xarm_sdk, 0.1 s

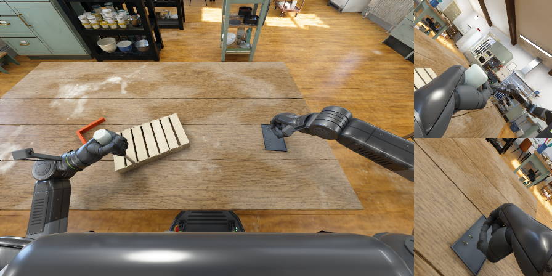R 433 -290 835, 0 0 -100, 96 26 0, 0, tips 18 42 106, 19 51 107, 7 45 63, -10 43 56, -22 42 51. L 290 234 975, -26 -96 7, -96 24 -16, 0, tips 35 -63 103, 20 -37 69, 6 -35 69, -9 -31 65, -21 -29 63. Base. Head 0 53. Camera 101 -1 1324, 53 0 -85, 0 -100 0
right.set_servo_cartesian([432.8, -290.4, 834.8, 179.7, -0.2, 105.2])
right.set_gripper_position(0)
right.move_thumb(18.0, 42.0, 106.4)
right.move_index(19.2, 51.5, 107.3)
right.move_middle(6.8, 44.9, 62.6)
right.move_ring(-9.8, 42.6, 56.1)
right.move_little(-21.8, 41.9, 50.9)
left.set_servo_cartesian([289.8, 233.6, 974.7, -67.4, -80.1, 142.8])
left.set_gripper_position(0)
left.move_thumb(35.0, -63.4, 102.7)
left.move_index(19.8, -36.5, 69.0)
left.move_middle(5.5, -34.9, 69.2)
left.move_ring(-9.0, -30.8, 64.8)
left.move_little(-21.4, -29.5, 63.4)
base.move(0.0, 0.0, 0.0)
head.move(0.1, 53.3)

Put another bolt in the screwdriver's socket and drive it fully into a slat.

right.set_servo_cartesian([433.1, -290.2, 834.7, 179.8, -0.2, 105.2])
right.set_gripper_position(3)
right.move_thumb(18.6, 47.9, 102.9)
right.move_index(20.0, 46.8, 104.9)
right.move_middle(6.8, 44.8, 63.3)
right.move_ring(-9.9, 42.7, 56.7)
right.move_little(-21.2, 41.8, 50.9)
left.set_servo_cartesian([292.0, 235.5, 974.3, -59.4, -80.6, 134.9])
left.move_thumb(34.0, -65.3, 101.7)
left.move_index(20.0, -45.5, 55.1)
left.move_middle(5.2, -46.0, 59.3)
left.move_ring(-10.7, -42.8, 53.8)
left.move_little(-22.0, -40.5, 47.4)
